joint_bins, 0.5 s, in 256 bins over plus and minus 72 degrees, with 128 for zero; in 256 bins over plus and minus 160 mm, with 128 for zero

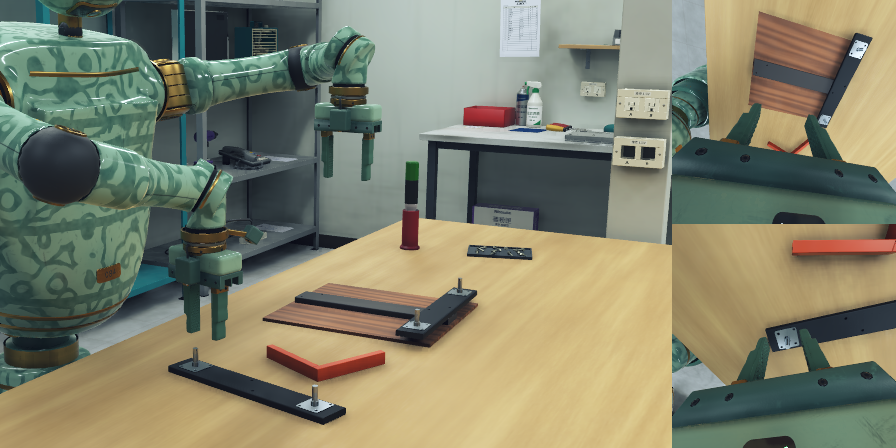R joints 92 24 -104 115 103 -92 43, 389 -62 65, 0 0 -100, 98 -21 0, 44. L joints 116 66 -94 116 140 -119 3, 440 311 258, 0 0 -100, 100 4 0, 62. Torso joints 272. Base. Camera 1165 -1198 502, -43 88 -20, 89 45 2

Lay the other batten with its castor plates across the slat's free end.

129 127 128 127 130 128 128 101 128 128 128 128 128 128 128 144 128 128 128 128
